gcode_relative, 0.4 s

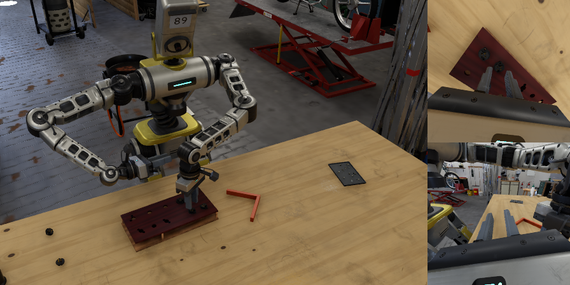R 279 -152 949, 0 100 1, 97 0 26, 24. L 429 -129 845, 1 1 -100, 51 -86 0, 29. Base. Camera 1393 -589 1794, -73 41 -55, 49 87 0

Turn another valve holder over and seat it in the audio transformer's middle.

T2 G91 G1 X0.6 Y0.8 Z29.7
